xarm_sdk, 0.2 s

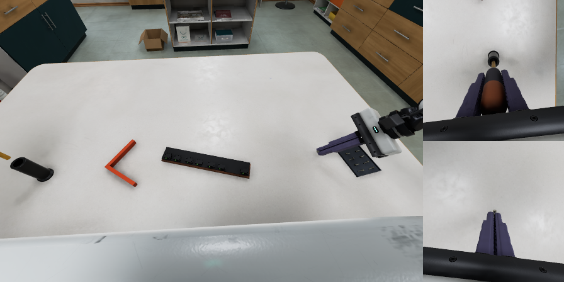R 399 -398 47, 12 46 -88, 99 4 16, 2. L 378 550 257, 0 0 -100, -100 -1 0, 32. Base. Camera 141 -3 523, 56 -3 -83, -5 -100 0
right.set_servo_cartesian([398.8, -398.4, 47.2, 169.6, -26.7, 97.1])
right.set_gripper_position(11)
left.set_servo_cartesian([377.9, 549.5, 256.7, -179.9, 0.2, -89.5])
left.set_gripper_position(213)
base.move(0.0, 0.0, 0.0)

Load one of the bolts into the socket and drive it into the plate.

right.set_servo_cartesian([384.5, -346.0, 51.6, 167.4, -39.5, 94.5])
right.set_gripper_position(0)
left.set_servo_cartesian([376.2, 522.9, 259.6, -180.0, 0.1, -86.6])
left.set_gripper_position(147)
base.move(0.0, -0.1, 0.0)
